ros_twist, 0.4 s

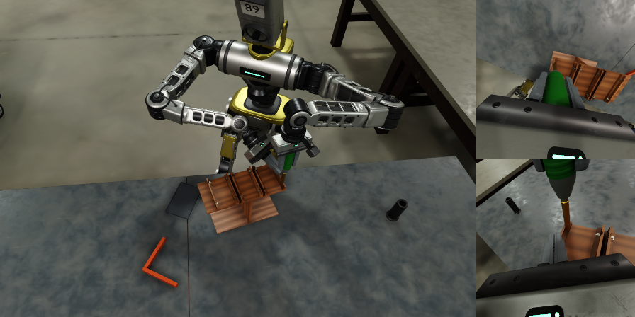R 360 185 980, 28 81 -52, 94 -33 0, 0. L 400 213 1078, 4 3 -100, 67 -75 0, 33. Base. Camera 1042 269 1880, -59 -20 -78, -36 93 3

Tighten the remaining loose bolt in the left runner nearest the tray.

right_twist: {linear: {x: 0.000, y: 0.000, z: 0.000}, angular: {x: 0.00, y: 0.00, z: 0.00}}
right_gripper: {position: 0.005}
left_twist: {linear: {x: 0.000, y: 0.000, z: 0.006}, angular: {x: 0.00, y: 0.00, z: 0.00}}
left_gripper: {position: 0.000}
cmd_vel: {linear: {x: 0.000, y: 0.000}, angular: {z: 0.000}}
